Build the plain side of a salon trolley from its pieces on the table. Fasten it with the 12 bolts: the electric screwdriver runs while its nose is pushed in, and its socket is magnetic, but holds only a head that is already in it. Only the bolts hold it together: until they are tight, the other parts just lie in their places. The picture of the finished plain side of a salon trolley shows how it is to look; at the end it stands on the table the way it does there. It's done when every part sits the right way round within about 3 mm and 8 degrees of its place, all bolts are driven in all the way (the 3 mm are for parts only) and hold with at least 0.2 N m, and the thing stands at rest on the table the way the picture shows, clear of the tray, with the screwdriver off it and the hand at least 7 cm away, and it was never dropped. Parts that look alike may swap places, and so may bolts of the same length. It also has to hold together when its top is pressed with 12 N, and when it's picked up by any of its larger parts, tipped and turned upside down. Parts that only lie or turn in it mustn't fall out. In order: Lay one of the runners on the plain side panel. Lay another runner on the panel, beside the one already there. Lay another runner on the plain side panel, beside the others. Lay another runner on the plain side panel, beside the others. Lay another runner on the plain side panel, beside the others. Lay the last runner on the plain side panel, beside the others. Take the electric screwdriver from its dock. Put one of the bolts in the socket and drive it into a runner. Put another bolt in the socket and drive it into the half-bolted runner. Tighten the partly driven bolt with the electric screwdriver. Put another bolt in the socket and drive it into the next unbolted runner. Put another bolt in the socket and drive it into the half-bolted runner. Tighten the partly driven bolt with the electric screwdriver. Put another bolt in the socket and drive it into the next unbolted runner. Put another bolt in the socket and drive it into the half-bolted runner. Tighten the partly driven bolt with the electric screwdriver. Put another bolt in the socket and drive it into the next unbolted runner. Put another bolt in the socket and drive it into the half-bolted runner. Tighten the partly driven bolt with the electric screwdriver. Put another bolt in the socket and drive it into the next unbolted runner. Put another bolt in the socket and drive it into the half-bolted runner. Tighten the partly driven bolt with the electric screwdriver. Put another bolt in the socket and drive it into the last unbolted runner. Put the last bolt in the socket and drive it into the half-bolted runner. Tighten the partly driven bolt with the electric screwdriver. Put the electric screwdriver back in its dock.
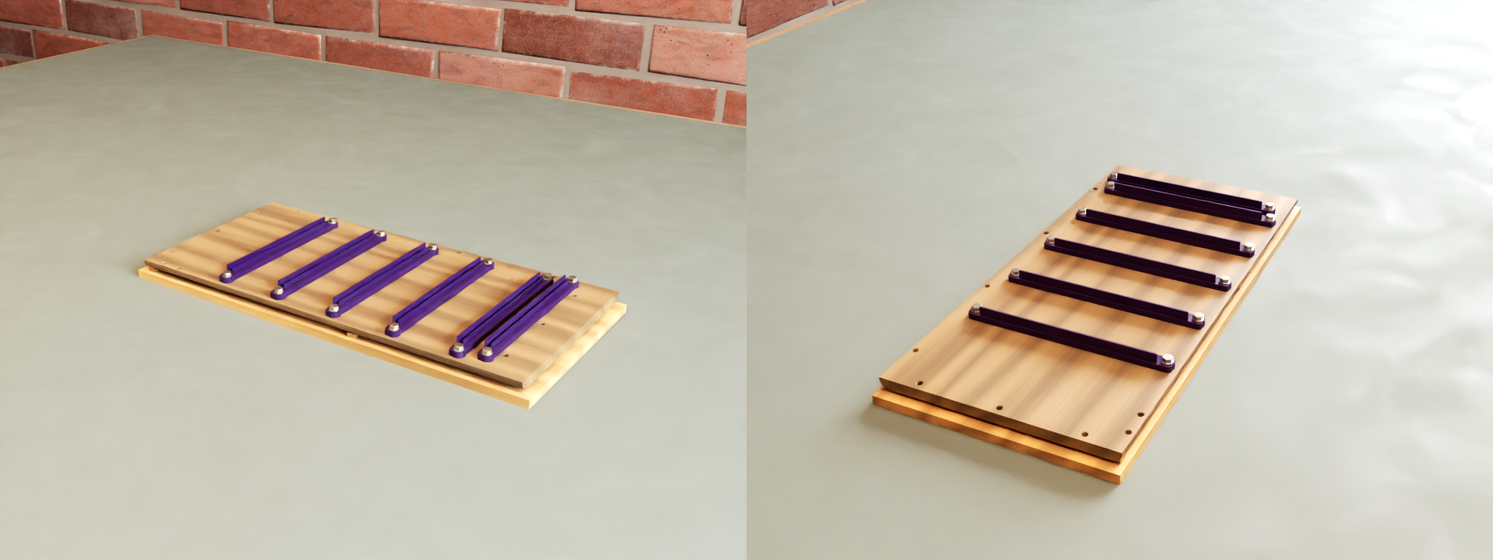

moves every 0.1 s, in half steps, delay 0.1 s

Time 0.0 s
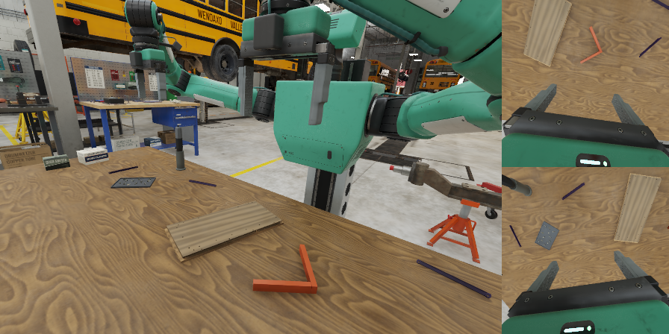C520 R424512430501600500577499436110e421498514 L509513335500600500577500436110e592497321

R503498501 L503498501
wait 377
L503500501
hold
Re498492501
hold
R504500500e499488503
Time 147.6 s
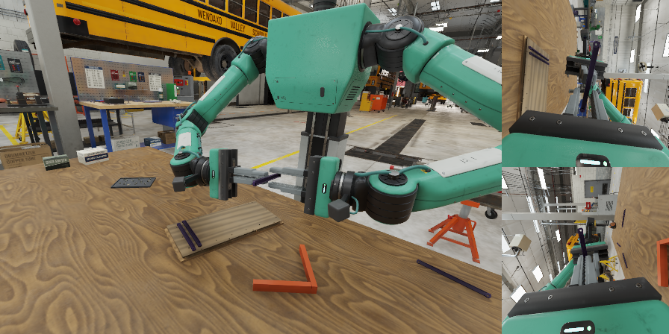C520 R508545356586487451502598478002e443538474 L511547363414507550503402519022e647518352

L526496490
L550496478500500496500
L572500470501500488500
R496504506501500506500 L585512475506498475505
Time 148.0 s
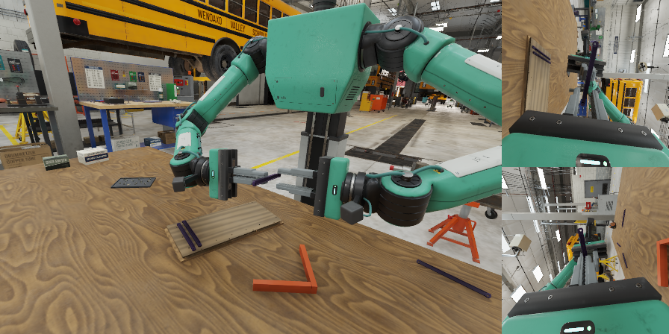C520 R508545356586487451502598478002e443538474 L519546359414509550500402518022e654511352

R490514511500502518500 L588528489511494457500
R482526518500500533500e456456506 L589538502512490446497
R474538528502498550500 L593540504512488441500
R465544534501496562500 L595540503511484439504
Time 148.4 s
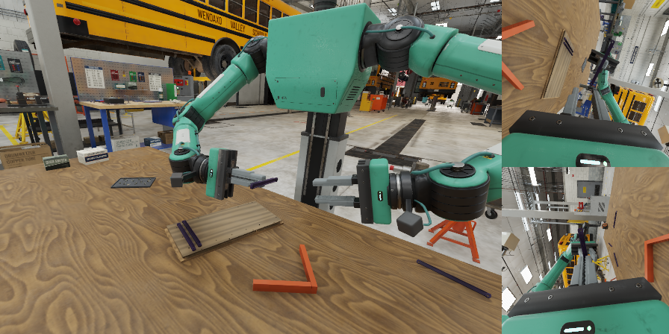C520 R506549358587504450484596479002e434529475 L539553356418534546467406510024e666492353

R464546535501494562500 L596540505509480440500
R463544533503490561500 L597538504509476440500
R460546532505486562500 L599540503508474443500
R457546531505484562500 L598540502505470445500
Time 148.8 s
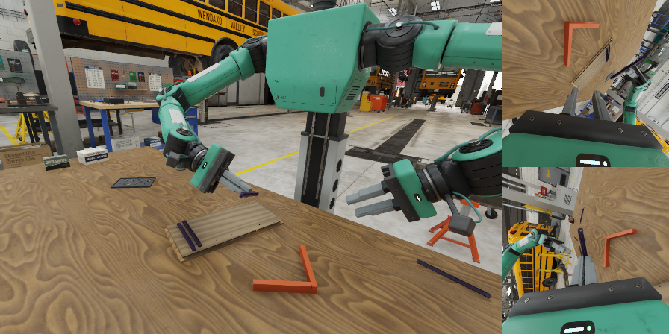C520 R498560365578544455443579478002e422509473 L561562356434565538429430494028e674476358

R458546533506482559500 L598538502502468444500
R459544535508480558500 L598536502498466445506
R458542538511476559500 L599534503496464449500
R456542539513474556500 L599534503494462450500
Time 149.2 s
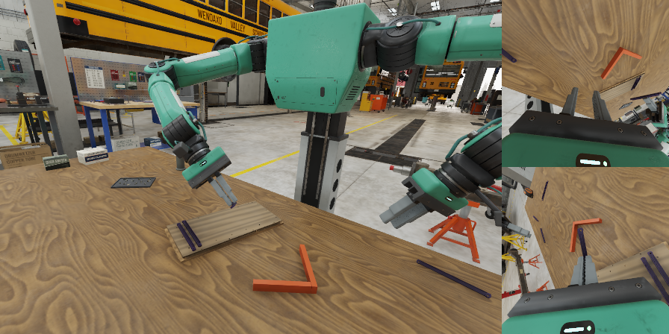C520 R490569371560573466420553472002e419494467 L580570356454585526412459476034e678469361

R456540537515474555500 L598536502492458451500
R454540538517474554500 L598536500486458453506
R454536538519472553500e534450437 L596536501484460457500
R459540535520472546500 L578548500485466465500
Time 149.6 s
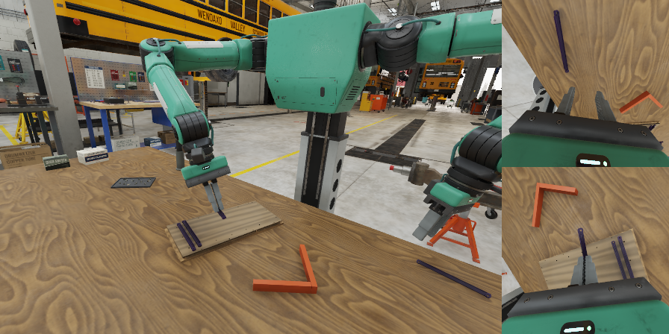C520 R478580380524596487411517457002e423476453 L604579356485599507415491447040e681462364

R466550527518478538500 L547566500490478478500
R479554521513486527500 L521568501495490489500
R492542511506492513500e513540489 L507550501
R499526507 L502528504
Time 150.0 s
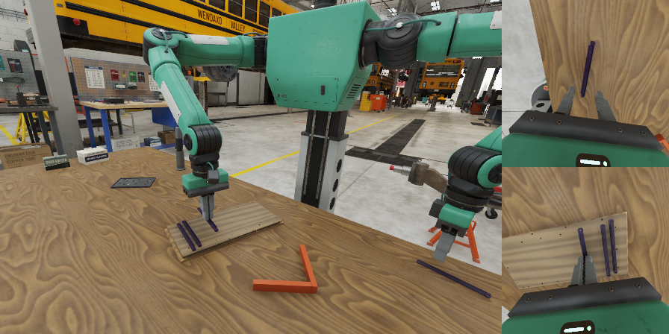C520 R472589385501600500416501446002e429477445 L613591356498600500423499436040e678469362

R501510506
hold
hold
R500498500
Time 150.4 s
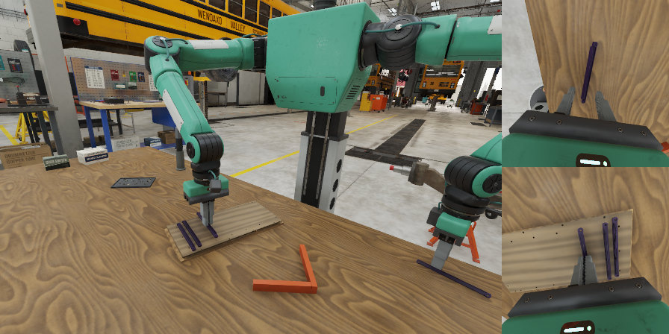C520 R472593386500600501417500444002e429481446 L614594356499600500423499436040e678472361

hold
hold
hold
L499498503
hold
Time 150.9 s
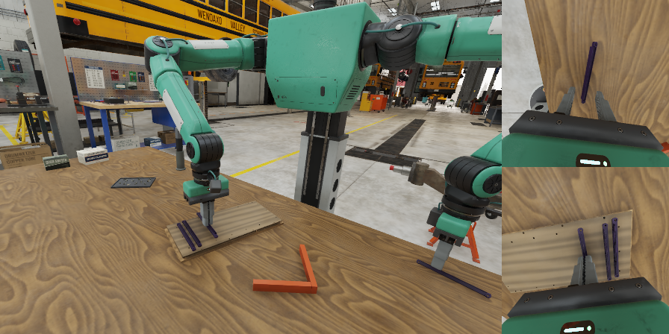C520 R472593386500600501417501445002e429481446 L614594356499600500423499436040e678472361

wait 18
R501504502
R502512504496500502500
R502514504
R499510503
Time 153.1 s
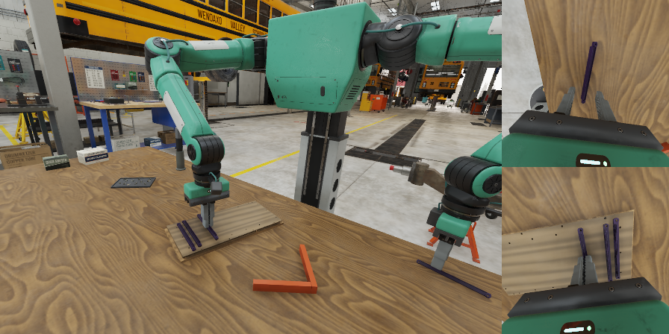C520 R472595386500600499417499444002e430482446 L614594356499600500423499436040e678472361

R499506503
R500502504
hold
hold
